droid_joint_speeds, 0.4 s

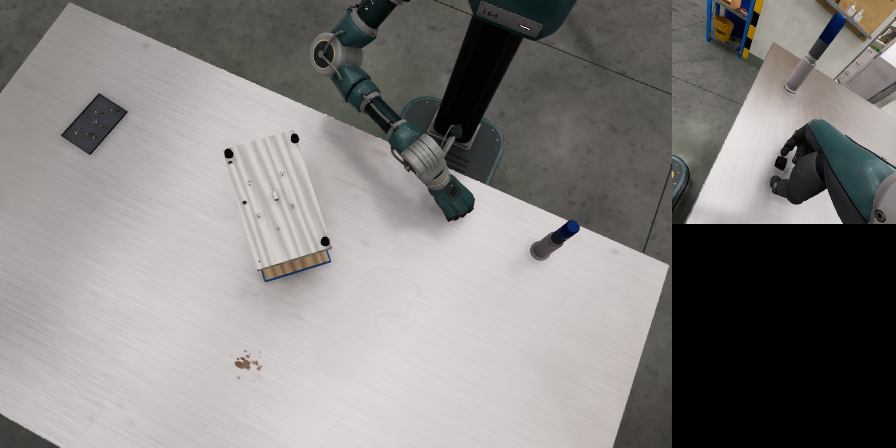R joints 35 27 -64 105 57 -60 -13, 394 86 15, -9 4 -99, 24 97 1, 20, tips 14 22 124, 15 71 125, 7 43 74, -10 40 66, -21 39 60. Torso joints 695. Base. Camera 943 26 1310, -28 -13 -95, -44 90 1

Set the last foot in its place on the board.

[-0.27, 0.01, -0.26, 0.45, -1.57, 0.02, 0.26, 0.80, 0.000, 0.000, 0.000, 0.000, 0.000, 0.000, 0.000, 0.000, 0.000, 0.000, 0.000, 0.000, 0.000, 0.000, 0.000, 0.000, 0.000, 0.000, 0.000]
